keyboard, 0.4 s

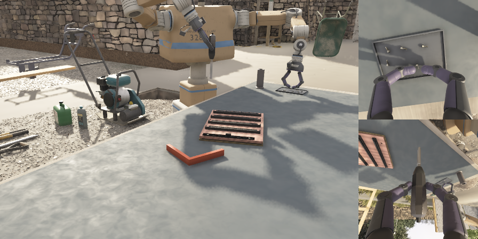R 145 170 1507, 57 82 -7, 13 -1 99, 22, tips 0 -18 145, 0 21 145. L 618 424 1755, -15 98 -15, -72 0 70, 10, tips 0 14 130, 0 -13 130. Base. Camera 1196, 0 33 95, 100 0 0

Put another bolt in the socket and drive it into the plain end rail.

R> x15 L> f10 s1
